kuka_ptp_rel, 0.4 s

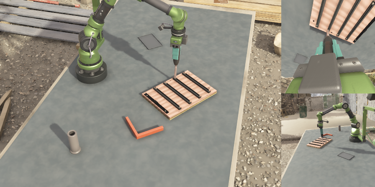R joints -30 28 -32 88 -8 82 -27, 447 57 174, -2 1 -100, -3 -100 -1, 30. Camera 716 -1380 1203, -23 71 -66, 96 29 -2

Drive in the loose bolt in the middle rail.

PTP_REL {A1 0.00, A2 -0.14, A3 -0.03, A4 -0.21, A5 -0.25, A6 0.42, A7 -0.10}
GRIP(0.4)
